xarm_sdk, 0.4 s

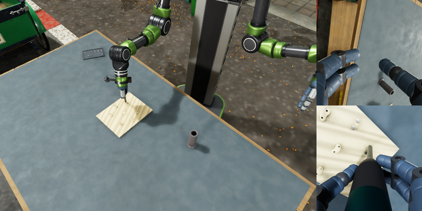R 567 -262 122, -16 -14 -98, -85 -48 21, 22, tips 0 -22 145, 12 18 146, -12 17 146. L 400 542 257, 54 -8 -84, 82 -15 55, 26, tips 0 22 146, 12 -21 147, -12 -21 147. Base. Camera 1194 251 992, -56 -28 -78, -44 90 0
right.set_servo_cartesian([566.5, -262.3, 121.8, 168.0, -2.4, -59.9])
right.set_gripper_position(147)
right.move_thumb(0.0, -21.5, 144.9)
right.move_index(11.5, 17.5, 146.3)
right.move_middle(-11.5, 17.4, 146.4)
left.set_servo_cartesian([399.9, 542.1, 257.4, 146.7, -1.0, 80.0])
left.set_gripper_position(174)
left.move_thumb(0.0, 22.1, 145.6)
left.move_index(11.5, -20.9, 146.8)
left.move_middle(-11.5, -20.7, 146.7)
base.move(0.0, 0.0, 0.0)

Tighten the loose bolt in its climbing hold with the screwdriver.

right.set_servo_cartesian([587.3, -244.2, 127.0, 153.8, -5.2, -58.8])
right.set_gripper_position(50)
right.move_thumb(0.0, 0.4, 135.9)
right.move_index(11.5, -0.5, 139.3)
right.move_middle(-11.5, -1.4, 138.4)
left.set_servo_cartesian([401.1, 542.4, 256.5, 146.8, -1.0, 80.0])
left.set_gripper_position(175)
left.move_thumb(0.0, 22.2, 145.6)
left.move_index(11.5, -20.2, 146.8)
left.move_middle(-11.5, -20.7, 146.6)
base.move(0.0, -0.1, 0.0)
